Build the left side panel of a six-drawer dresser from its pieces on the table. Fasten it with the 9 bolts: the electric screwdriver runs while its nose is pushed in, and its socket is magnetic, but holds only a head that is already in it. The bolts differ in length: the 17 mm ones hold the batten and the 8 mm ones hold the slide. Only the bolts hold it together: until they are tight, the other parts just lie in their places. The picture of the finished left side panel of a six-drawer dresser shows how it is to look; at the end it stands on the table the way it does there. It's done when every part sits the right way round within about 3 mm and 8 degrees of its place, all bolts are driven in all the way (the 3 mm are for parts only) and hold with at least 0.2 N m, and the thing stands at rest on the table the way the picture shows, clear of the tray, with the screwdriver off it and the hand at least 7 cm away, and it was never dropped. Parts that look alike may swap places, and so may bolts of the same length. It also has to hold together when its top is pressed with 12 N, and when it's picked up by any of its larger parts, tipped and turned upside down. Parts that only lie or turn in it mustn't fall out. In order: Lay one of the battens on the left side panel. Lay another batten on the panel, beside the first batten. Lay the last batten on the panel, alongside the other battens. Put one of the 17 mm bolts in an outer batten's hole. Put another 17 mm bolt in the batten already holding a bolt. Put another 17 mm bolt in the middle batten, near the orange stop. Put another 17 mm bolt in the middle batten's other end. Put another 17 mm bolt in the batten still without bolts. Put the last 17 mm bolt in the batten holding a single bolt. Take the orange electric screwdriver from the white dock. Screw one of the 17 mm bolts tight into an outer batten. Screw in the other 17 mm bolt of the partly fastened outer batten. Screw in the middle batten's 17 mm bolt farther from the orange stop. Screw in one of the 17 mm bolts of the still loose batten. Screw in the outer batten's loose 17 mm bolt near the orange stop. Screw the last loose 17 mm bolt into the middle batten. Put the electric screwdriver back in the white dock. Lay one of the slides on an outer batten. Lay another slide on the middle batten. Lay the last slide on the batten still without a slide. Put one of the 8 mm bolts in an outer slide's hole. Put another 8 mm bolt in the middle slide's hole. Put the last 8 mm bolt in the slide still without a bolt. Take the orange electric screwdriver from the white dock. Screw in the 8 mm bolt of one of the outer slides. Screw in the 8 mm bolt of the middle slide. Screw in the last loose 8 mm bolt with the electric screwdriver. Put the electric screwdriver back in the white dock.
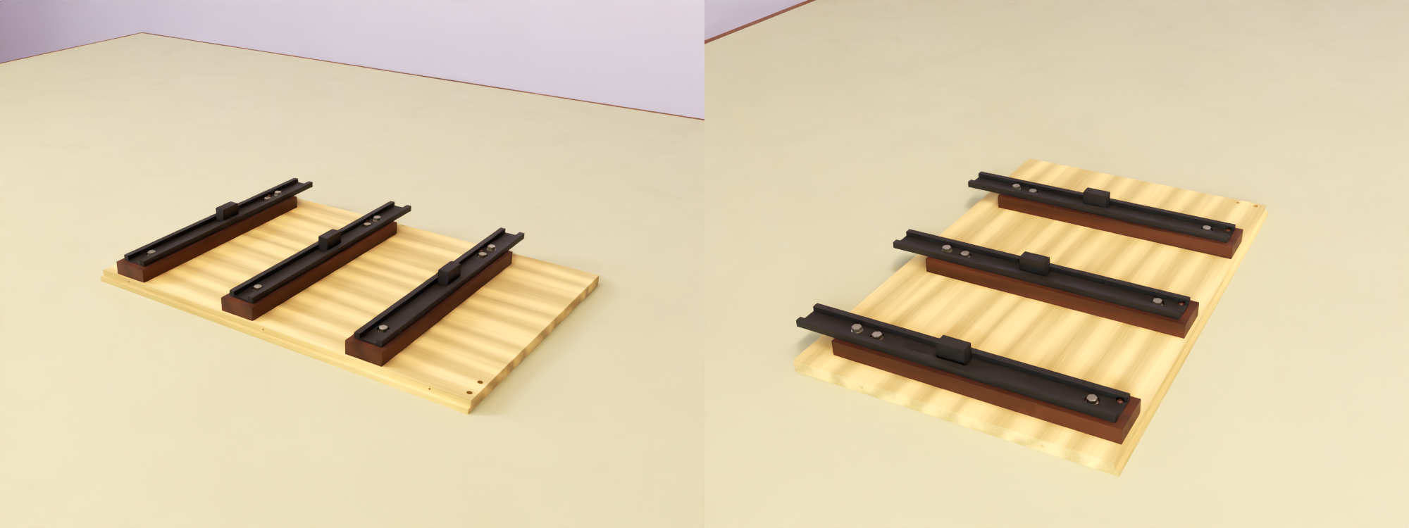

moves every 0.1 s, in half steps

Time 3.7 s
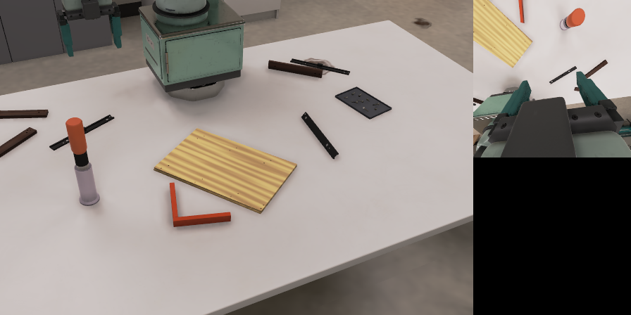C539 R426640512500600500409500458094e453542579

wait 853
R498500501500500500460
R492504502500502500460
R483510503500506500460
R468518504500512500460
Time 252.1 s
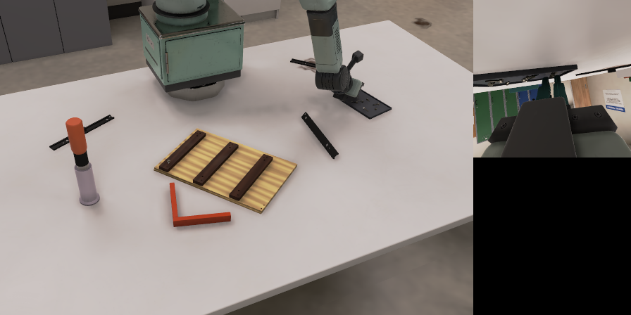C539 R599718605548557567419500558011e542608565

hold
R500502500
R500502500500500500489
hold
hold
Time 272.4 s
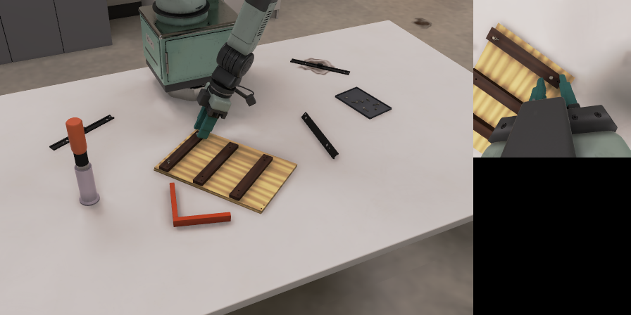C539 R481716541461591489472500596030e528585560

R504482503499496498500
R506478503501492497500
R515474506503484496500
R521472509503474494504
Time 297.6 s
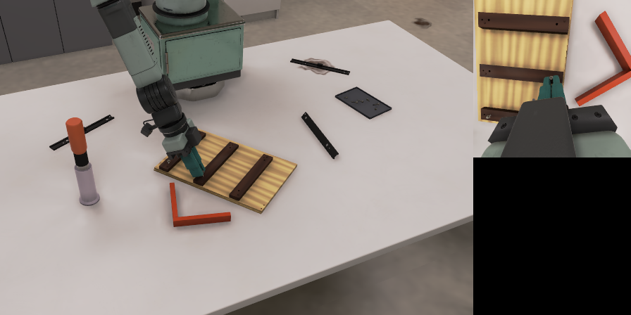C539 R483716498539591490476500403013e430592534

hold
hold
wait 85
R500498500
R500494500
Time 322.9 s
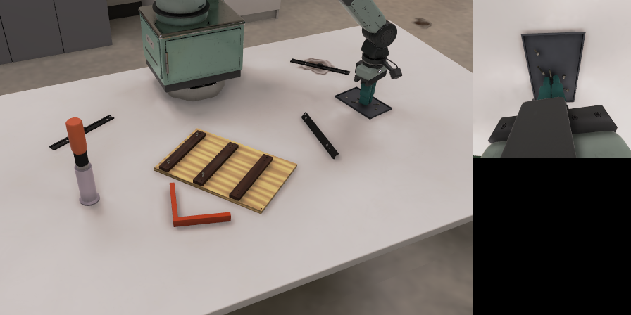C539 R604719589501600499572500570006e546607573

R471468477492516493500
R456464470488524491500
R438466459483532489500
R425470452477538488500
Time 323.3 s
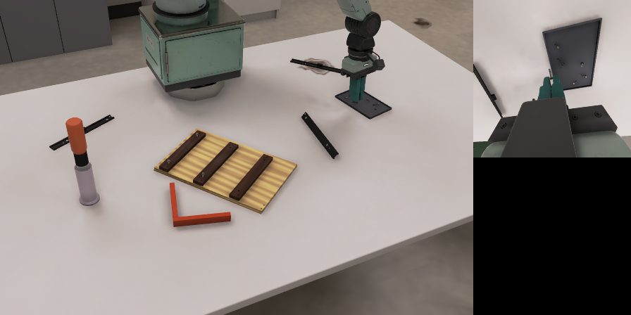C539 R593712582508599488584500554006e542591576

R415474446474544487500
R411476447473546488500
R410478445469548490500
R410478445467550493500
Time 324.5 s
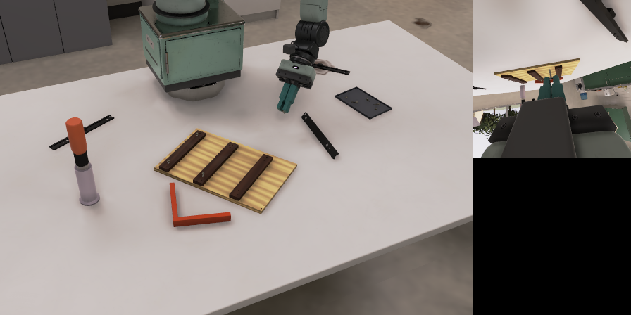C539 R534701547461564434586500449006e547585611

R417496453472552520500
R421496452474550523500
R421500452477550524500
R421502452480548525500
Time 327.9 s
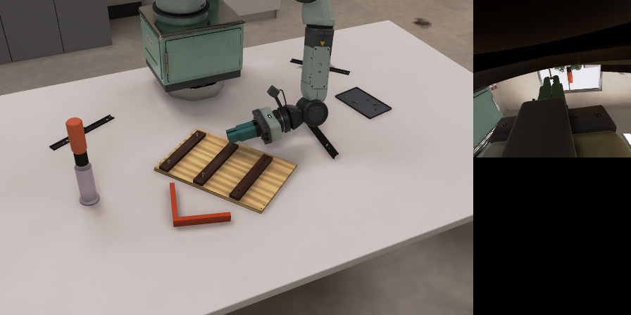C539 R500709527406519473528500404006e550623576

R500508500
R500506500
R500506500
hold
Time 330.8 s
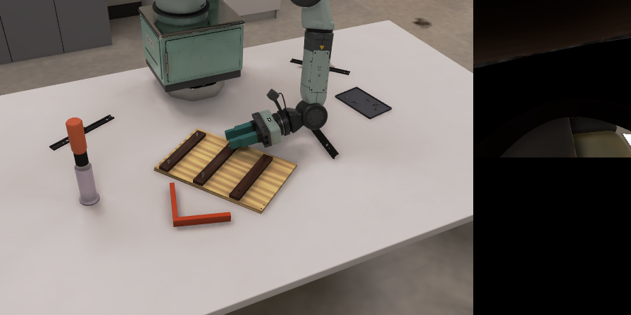C539 R500711527406519473528500404030e550625576

hold
hold
hold
hold
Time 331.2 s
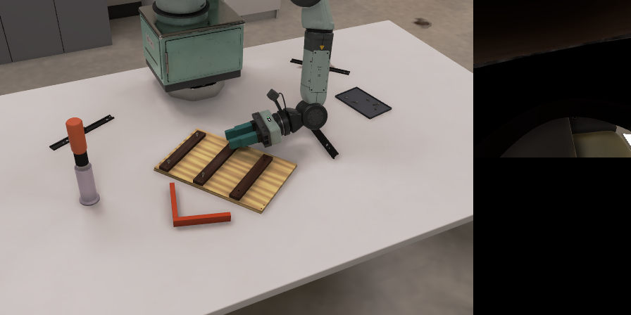C539 R500711527406519473528500404030e550625576

hold
hold
hold
hold
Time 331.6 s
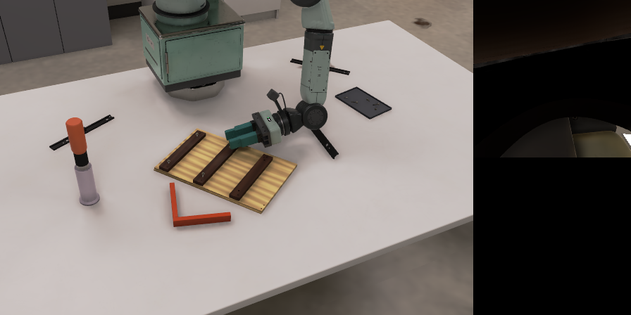C539 R500711527406519473528500404030e550625576

hold
hold
hold
hold
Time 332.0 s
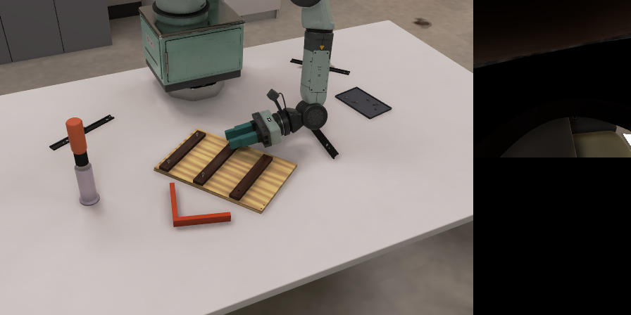C539 R500711527406519473528500404030e550625576

hold
hold
hold
hold
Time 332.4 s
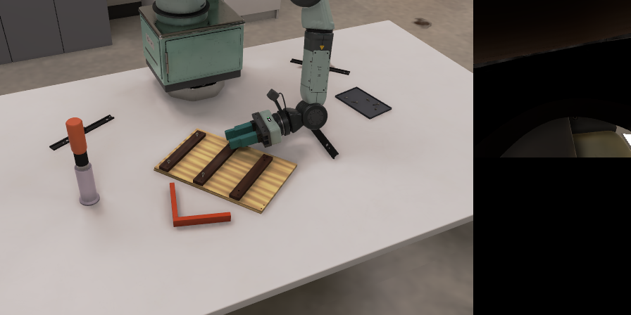C539 R500711527406519473528500404030e550625576

hold
hold
hold
hold
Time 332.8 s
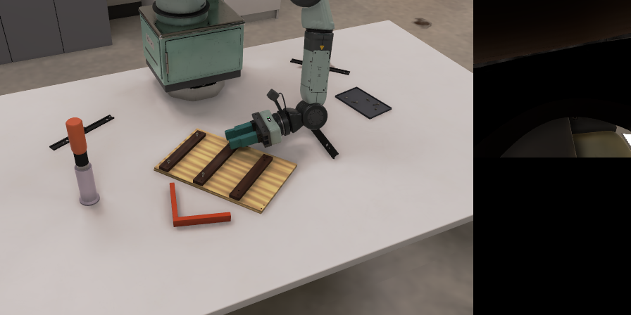C539 R500711527406519473528500404030e550625576

hold
hold
hold
hold
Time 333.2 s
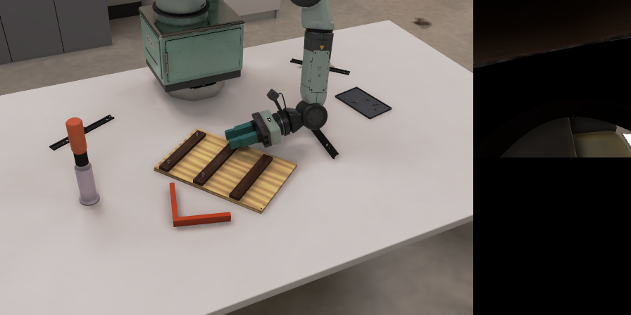C539 R500711527406519473528500404030e550625576

hold
hold
hold
hold
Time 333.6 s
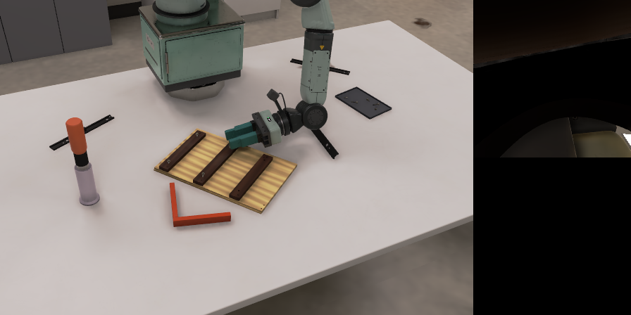C539 R500711527406519473528500404030e550625576

hold
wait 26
R500496500
R503490501
R513484507501502497500
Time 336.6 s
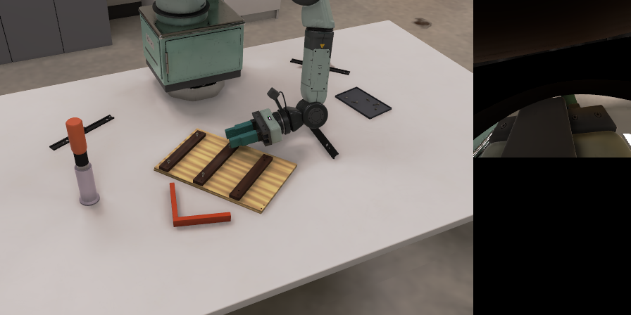C539 R501710527406519473528500404030e550625576

R525478516503504494504
R543476524503508489500
R557476532504510486500
R572478543504512482500
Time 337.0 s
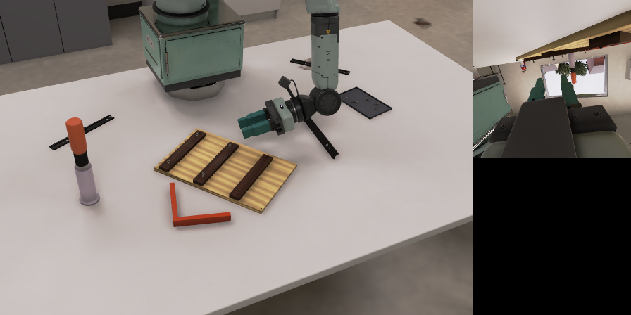C539 R511705533406528479522500402034e550616577

R581484551504514479500
R585490558504516477500
R589492561504516477500
R584494561504516477500e502476520
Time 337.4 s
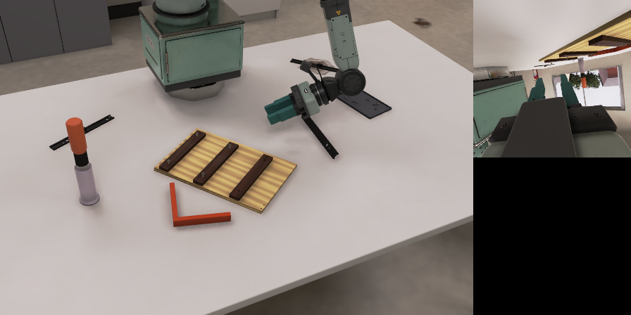C539 R529703546411544490511500401034e549608580

R583498564503516476500
R585500563501516477500
R587502557501516477500
R588502556501516477500
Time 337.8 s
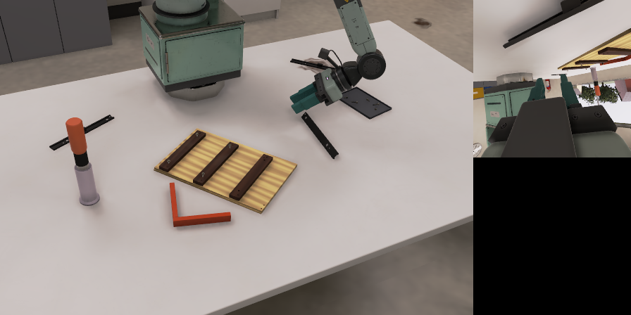C539 R547702559419559500500500400034e550605584

R589504558501516477500
R588508559498516476500
R588508559498516476500
R585508558498516476500
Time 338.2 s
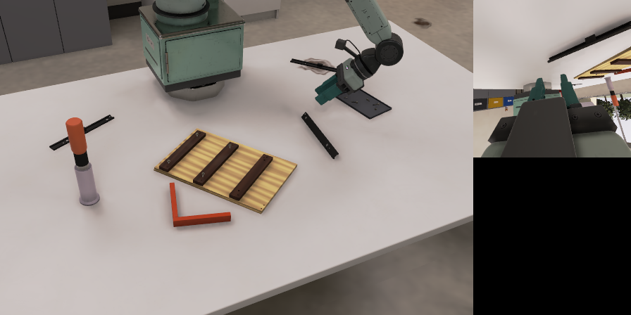C539 R566704571431572508488500401034e551605587

R588510559496516477500
R587514557496514477500
R586518555496514477500
R580522554496514480500
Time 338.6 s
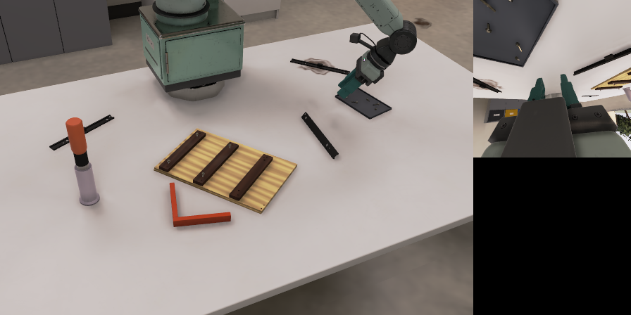C539 R585707584445582513477500403034e553609592

R569528546495514482500
R555528538496510484500
R542524530498506488500
R525518516498504492500
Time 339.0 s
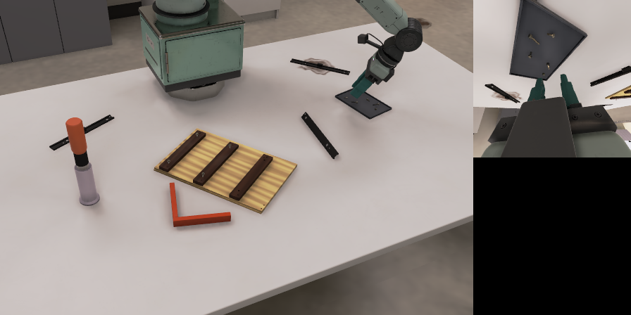C539 R596712592454588514471500404034e555616596

R511512508
R504506503
hold
hold
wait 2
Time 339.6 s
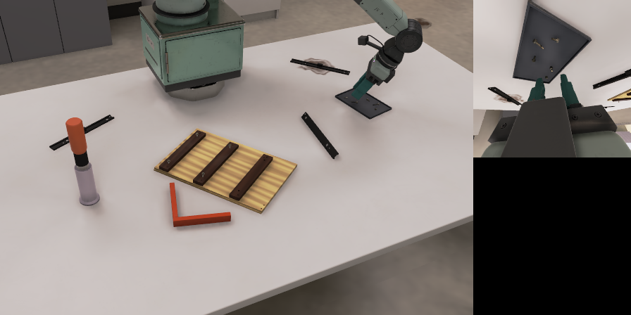C539 R596713592455588514471500404034e555617596

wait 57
R500500500500502500477
R500502500
R500506500500504500500
R497510499500506500500
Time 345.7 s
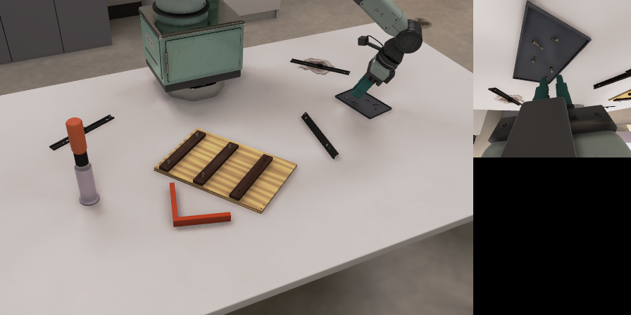C539 R596714592455588514469500405012e555618596

R496514500500508500500
R494516501500508500500
R496514500502506499500
R497512499
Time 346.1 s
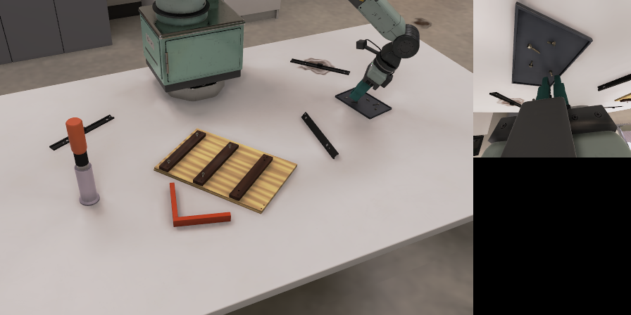C539 R595717592456588517464500407011e555619595

R497512499
R500512500
R500510500
R500508500
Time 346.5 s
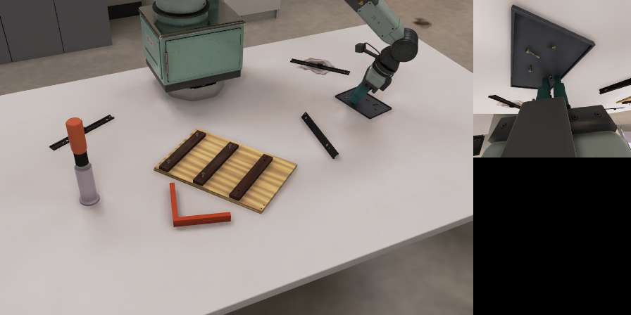C539 R595719592456588518464501407011e555620595

R500506500
hold
R500502500
R500502500500500500489
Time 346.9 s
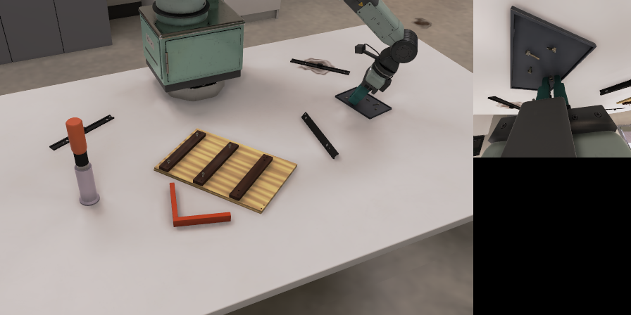C539 R595720592456588517464501407011e555621595

hold
hold
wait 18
R501498502500502500500
R501494502500504500500
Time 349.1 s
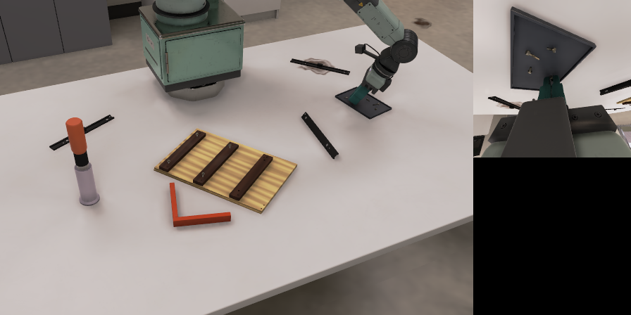C539 R595720592456588518463500407006e555621595

R500490500500512500500
R502488499500522500500
R503488501500532500500
R502490503500542500500
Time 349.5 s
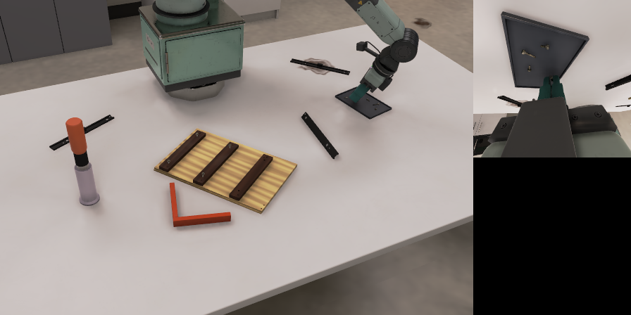C539 R596718592459588524450500413006e555618593

R505494504500550500500
R506498503500556500500
R506498503500558500500e491472484
R504500503500558500500
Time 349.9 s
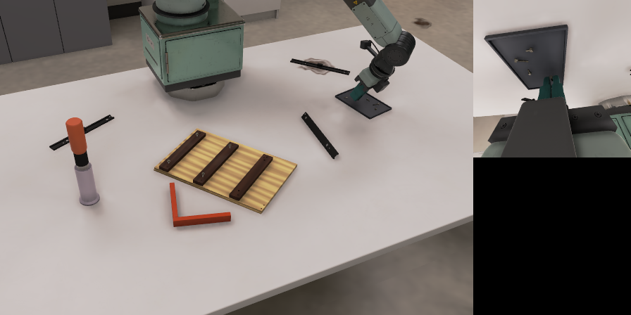C539 R597717593472588538420500440006e553613588

R505500502500556500500
R505502502500552500500
R505502502500544500500
R504506500500534500500
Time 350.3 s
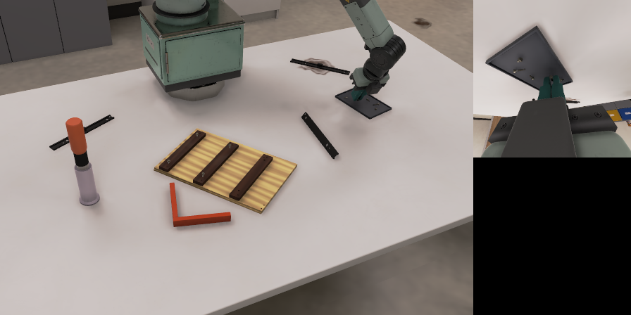C539 R598717593488588545403500475006e551607585

R503508501500520500500
R500510500500512500500
R500508500
R500508500
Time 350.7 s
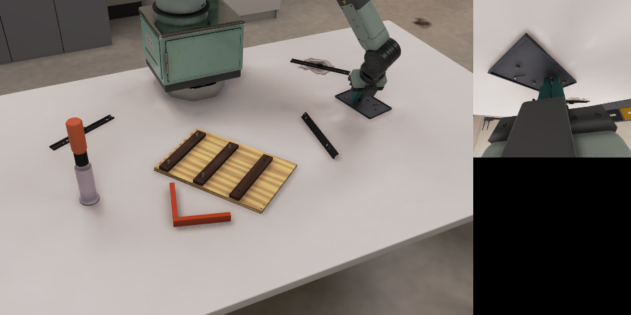C539 R598719593493588547401500485006e551607584

hold
R500504500499500498514
R500502500499500498507
R500500500
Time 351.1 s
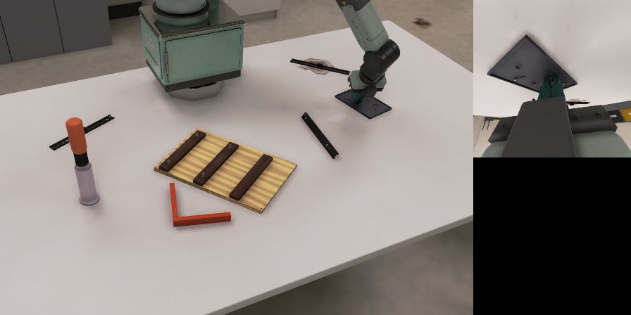C539 R598720593493588546401500485011e551607584

hold
hold
hold
hold
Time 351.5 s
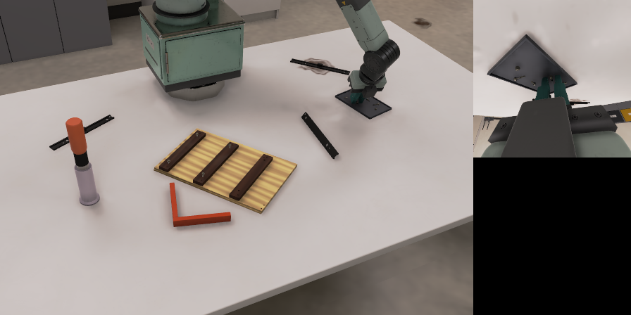C539 R598720593493588546401500485013e551607584

R500498500
R500494500503500501500
R500490500
R500488500507500501500
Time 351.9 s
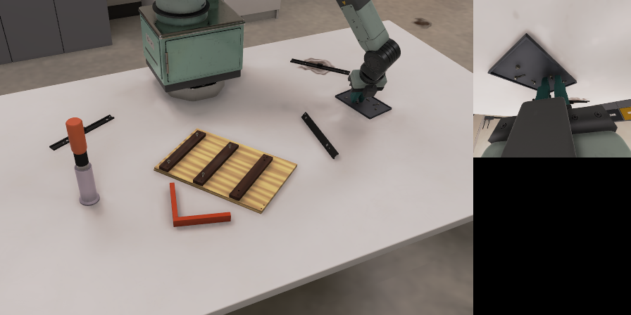C539 R598719593493588547401500485013e550607584

R498486501514500501500
R499490498521500504521
R500492500525500504500
R502494499530500504500
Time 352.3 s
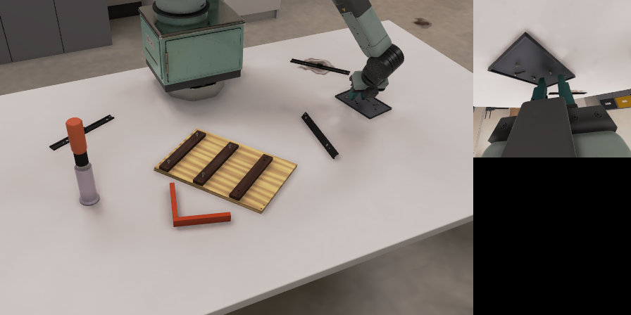C539 R598716594491580559401500485033e549611578

R501494497532500505500
R499494498532500505500
R499494498530500504500
R499496498524500503500
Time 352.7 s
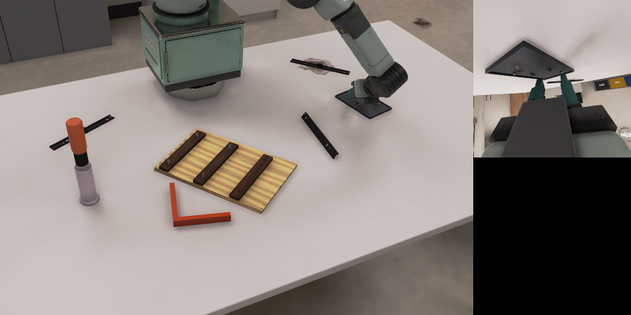C539 R598715593488565576401500485034e547623571

R499498498517500502500
R500498500510500501500
R500500500505500502500
hold
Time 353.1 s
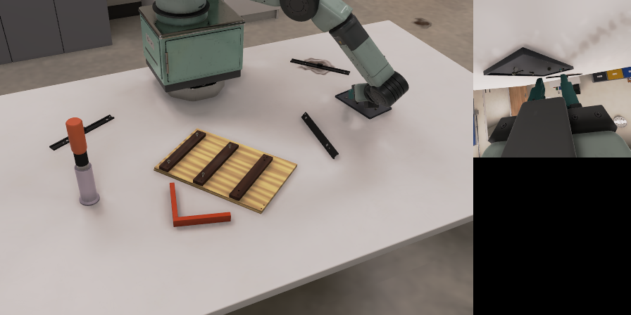C539 R598714593488557581401500485034e547629569

hold
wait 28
R500500500500500500477
R500502500500502500500
R502508499500504500500
